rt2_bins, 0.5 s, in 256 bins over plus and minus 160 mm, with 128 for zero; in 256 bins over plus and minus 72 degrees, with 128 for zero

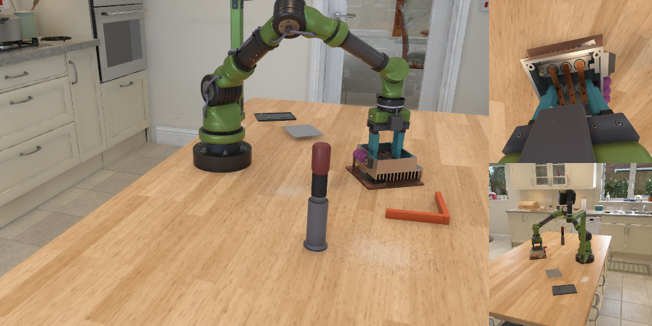R 446 43 62, 0 0 -100, -87 -50 0, 56. Camera 464 -1164 485, -30 88 -36, 95 32 0

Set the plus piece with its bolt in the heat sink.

0 129 129 128 128 128 127 62
